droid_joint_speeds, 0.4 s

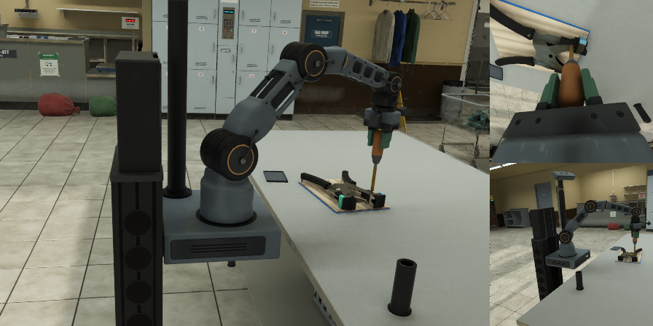R joints -22 37 70 1 73 -12, 569 203 207, 0 0 -100, 55 -84 0, 34. Torso joints 430. Base. Camera -151 -1150 567, 20 93 -29, 98 -20 5

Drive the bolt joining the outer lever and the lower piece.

[0.02, -0.01, -0.03, 0.00, 0.04, -0.02, 1.00, 0.000, 0.000, 0.000, 0.000]
